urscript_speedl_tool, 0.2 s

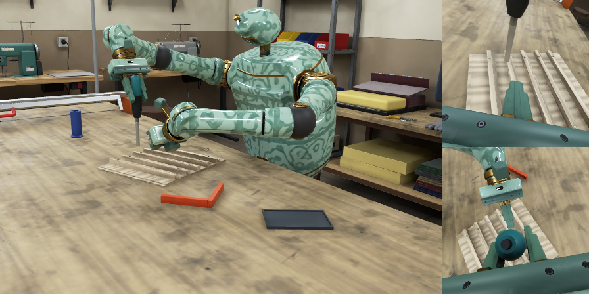R -239 218 1329, 35 80 -49, -81 0 -58, 29. L -186 355 1297, -50 53 69, 81 0 58, 0. Base. Camera 439, 0 26 96, 100 -2 0

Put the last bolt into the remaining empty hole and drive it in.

speedl(in_tool([0.000, 0.000, 0.000, 0.00, 0.00, 0.00]), a=5) # right
rq_move(252) # right
speedl(in_tool([0.002, 0.005, 0.002, 0.02, -0.01, 0.03]), a=5) # left
rq_move(255) # left
set_base([0.000, 0.000, 0.00])
